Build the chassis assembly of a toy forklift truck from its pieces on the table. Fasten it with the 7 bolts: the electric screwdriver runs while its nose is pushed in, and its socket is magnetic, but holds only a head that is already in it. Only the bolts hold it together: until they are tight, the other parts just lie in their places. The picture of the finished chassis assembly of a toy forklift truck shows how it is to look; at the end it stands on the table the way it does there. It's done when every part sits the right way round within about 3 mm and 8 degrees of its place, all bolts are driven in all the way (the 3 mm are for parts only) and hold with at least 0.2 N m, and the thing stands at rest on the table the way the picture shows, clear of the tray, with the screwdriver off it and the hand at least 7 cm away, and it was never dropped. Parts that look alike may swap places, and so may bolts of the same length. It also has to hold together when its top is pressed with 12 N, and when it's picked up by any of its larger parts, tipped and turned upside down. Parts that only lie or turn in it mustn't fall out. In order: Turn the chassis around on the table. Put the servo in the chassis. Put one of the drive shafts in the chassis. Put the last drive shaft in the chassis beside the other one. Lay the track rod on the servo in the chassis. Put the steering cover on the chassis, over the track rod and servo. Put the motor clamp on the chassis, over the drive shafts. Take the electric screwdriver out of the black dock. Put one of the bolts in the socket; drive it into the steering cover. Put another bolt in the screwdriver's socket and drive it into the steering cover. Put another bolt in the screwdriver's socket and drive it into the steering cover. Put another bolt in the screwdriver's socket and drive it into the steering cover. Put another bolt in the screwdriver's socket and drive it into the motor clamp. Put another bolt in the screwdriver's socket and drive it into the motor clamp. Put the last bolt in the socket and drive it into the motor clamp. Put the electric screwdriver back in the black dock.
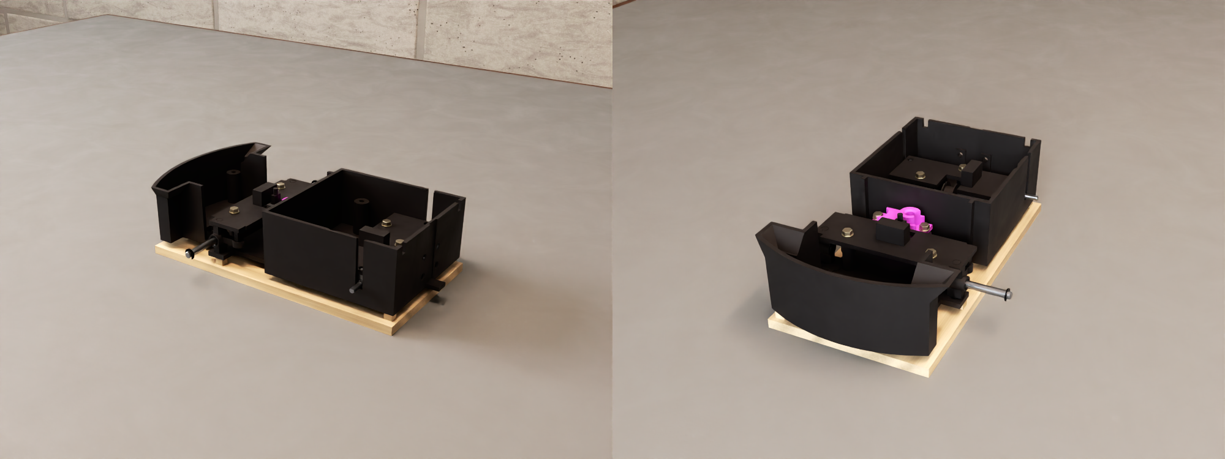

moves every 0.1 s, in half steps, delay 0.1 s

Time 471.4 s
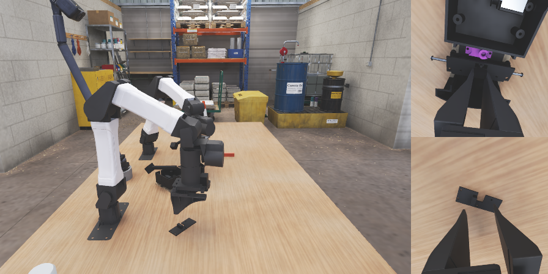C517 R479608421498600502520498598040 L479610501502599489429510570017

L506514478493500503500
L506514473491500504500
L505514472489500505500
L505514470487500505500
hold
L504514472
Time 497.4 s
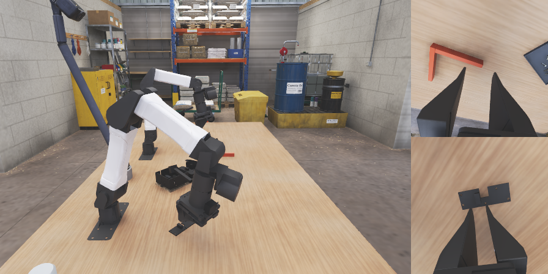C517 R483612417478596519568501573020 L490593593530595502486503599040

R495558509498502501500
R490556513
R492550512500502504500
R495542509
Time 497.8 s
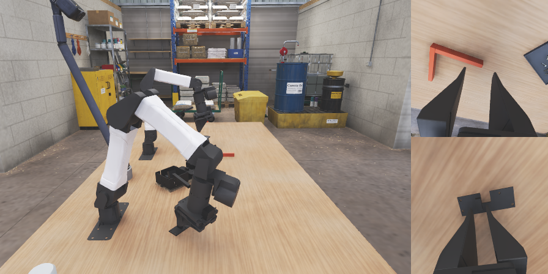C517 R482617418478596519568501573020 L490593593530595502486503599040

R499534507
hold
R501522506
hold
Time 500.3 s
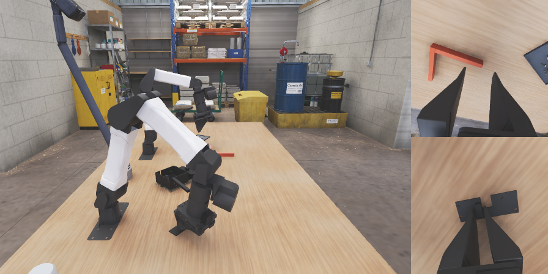C517 R481620418478596519568501573014 L490593593530595502486503599040

hold
R504498498499500498497
hold
R504498498499500498497
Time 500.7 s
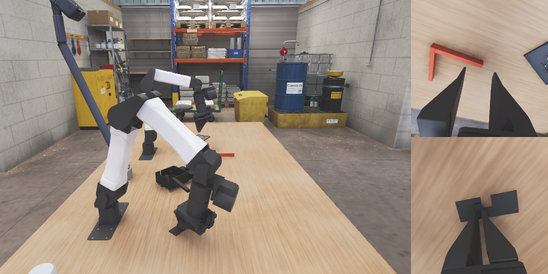C517 R481620418478596519568501573007 L490593593530595502486503599040

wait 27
R505488502499504498500
R507470506502510499500
R510456509501522497500
R515446509500536496500
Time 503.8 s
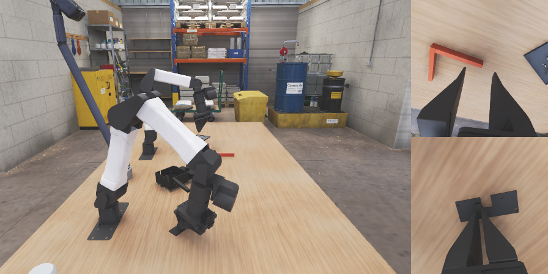C517 R481620418478596519569501573006 L490593593530595502486503599040

R519448509499552492500
R517458510498568490500
R515472509498580490500
R508482514501588493500
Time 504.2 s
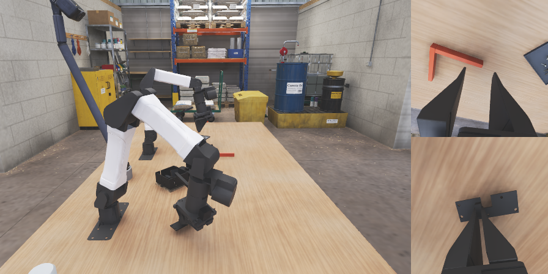C517 R483616418483596520579501561006 L490593593530595502486503599040

R510492513504592494500
R518494507503594492500
R523498503502592490500
R523504499504588490500
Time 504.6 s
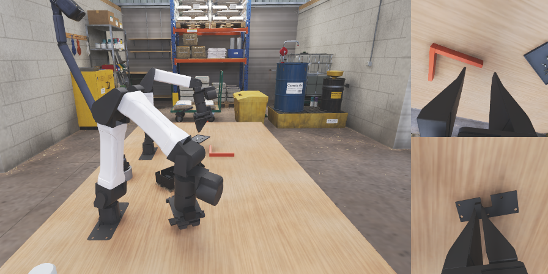C517 R481614420492597525596502527006 L490593593530595502486503599040

R516510497505578491500
R510518498506566493500
R506522499506550493500
R506526504505534496500
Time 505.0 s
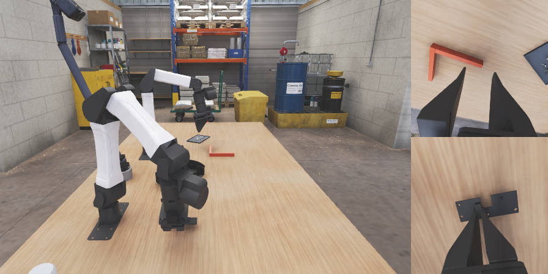C517 R480617420501596527599502489006 L490593593530595502486503599040

R508526503505522496500
R512524503503514497500
R512520502504510498500
R510518502
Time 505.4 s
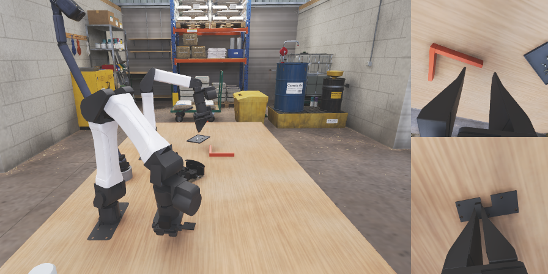C517 R479620421502596528598503480006 L490593593530595502486503599040

hold
hold
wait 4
R506514504506506499511
R505510502504504498500
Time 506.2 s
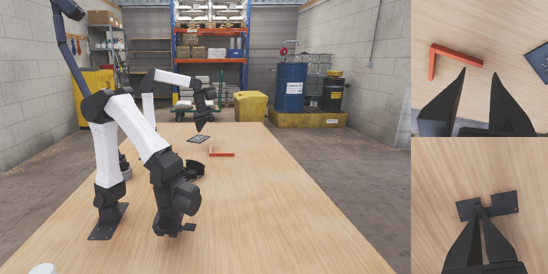C517 R480621420503596528598503479008 L490593593530595502486503599040

R502502499502502499500
R496500500498500501500
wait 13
R492492497498498501500
R485480495498494501500
R480466493496486502500
R475452491495474498500
R476442495492458492500
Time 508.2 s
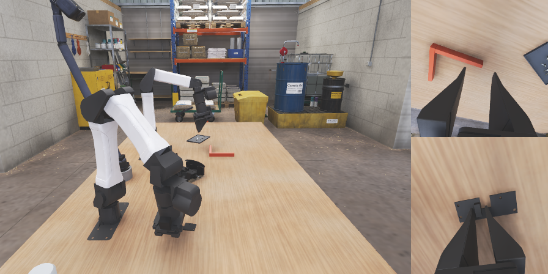C517 R479620421503596528598503480017 L490593593530595502486503599040

R478438500488440488500
R475442506487424484500
R470448511487412484500
R465456509489406483500
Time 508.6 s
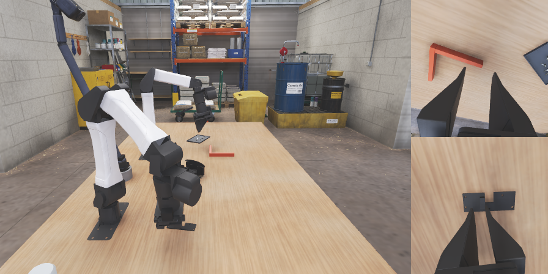C517 R478613421503597526600497500017 L490593593530595502486503599040

R463462505489402483500
R462466499489402483500
R466468497487400484505
R471470493487400484500
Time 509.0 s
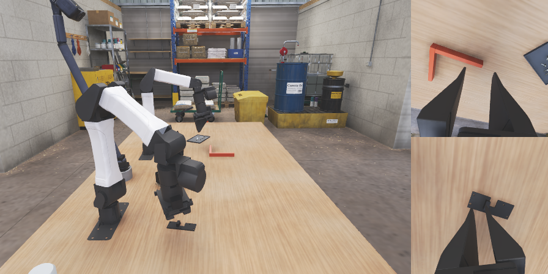C517 R475609423500597523591490539017 L490593593530595502486503599040

R474472489487400484500
R478474483489400483500
R479476481489400485500
R482478479489400485500
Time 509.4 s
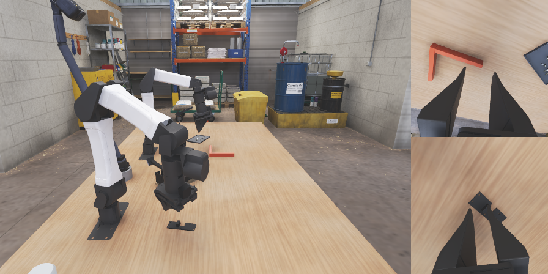C517 R472607423498598519566487574022 L490593593530595502486503599040

R489480479489400485500
R492482477489400485503
R499482477489400485500
R501484476489400485497
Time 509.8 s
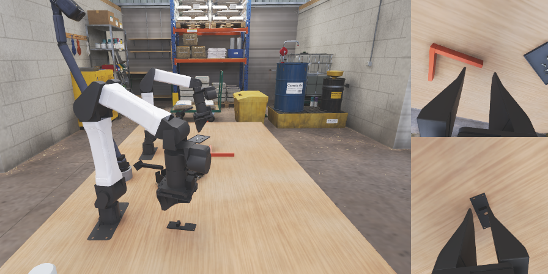C517 R470606422497599516523486596025 L490593593530595502486503599040

R503488477490400487500
R508492477490400487500
R516498476487400486500
R521502478487398486500
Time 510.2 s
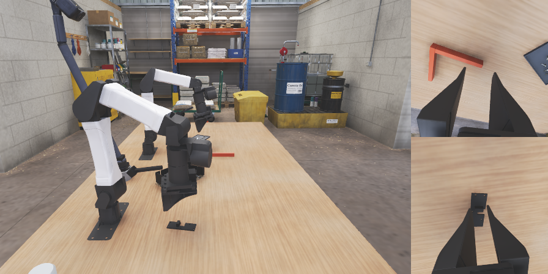C517 R470606420496599512480488597022 L490593593530595502486503599040

R526504480487398486500
R527506482489398485503
R531510485490400487500
R535512485489400485500
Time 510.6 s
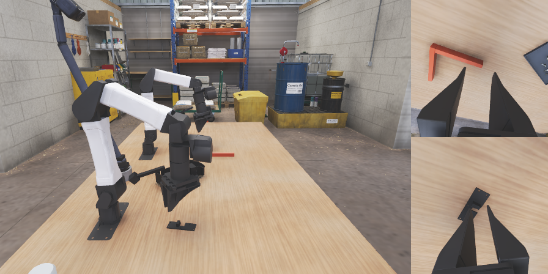C517 R473606419496600508440492580026 L490593593530595502486503599040

R541516489487400486497
R542522495488404488500
R538528501490408491497
R529532503491422495500
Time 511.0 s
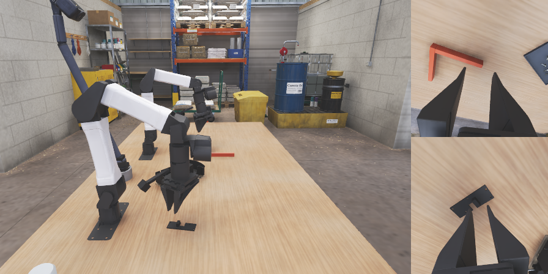C517 R476609419497600504412495548020 L490593593530595502486503599040

R522532501493440499500
R515526500494458501500
R514520496494472501500
R509516496
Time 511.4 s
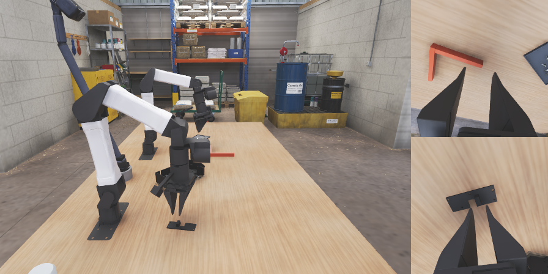C517 R478612420497600502403496523020 L490593593530595502486503599040

hold
hold
hold
hold
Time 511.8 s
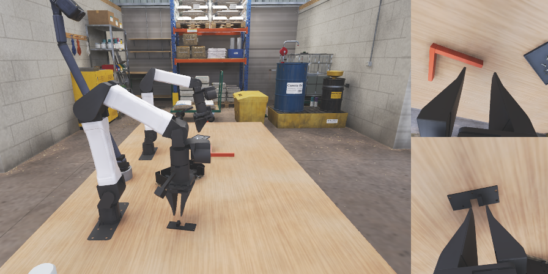C517 R479613420497600501402497520020 L490593593530595502486503599040

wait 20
R506516498496496500500
R510524498496500495500
R510534498496502495500
R505544496495502498500
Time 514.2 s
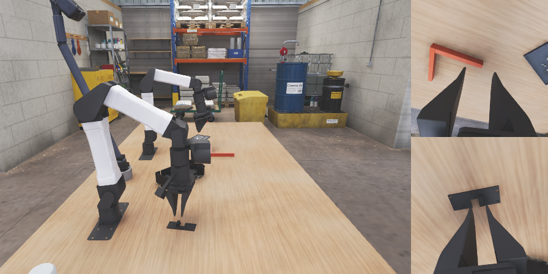C517 R479613420498600501402498520020 L490593593530595502486503599040

R500546496494502501500
R496544495
R496538495494500502500
R499530494
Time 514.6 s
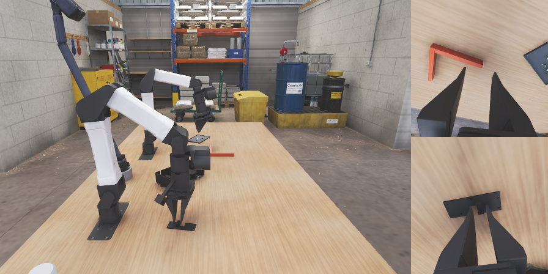C517 R478619420497600501402497520020 L490593593530595502486503599040

R502522495
hold
hold
hold
